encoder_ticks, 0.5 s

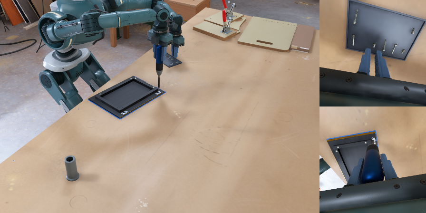R joints 115 14 -106 70 -65 90 -27, 525 -55 207, 0 -1 -100, 99 -17 0, 35. L joints 68 64 -71 109 -99 92 -72, 427 308 30, 0 0 -100, -91 42 0, 11. Torso joints 270. Base. Camera 1247 -1395 991, -39 72 -58, 88 48 2
3352,2203,846,2845,1313,3074,1739,35,2820,2776,1235,3287,917,3089,1231,11,270,0,0,2048

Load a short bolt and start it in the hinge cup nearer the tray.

3337,2199,842,2848,1304,3059,1745,0,2803,2770,1226,3292,900,3071,1243,11,270,0,0,2048
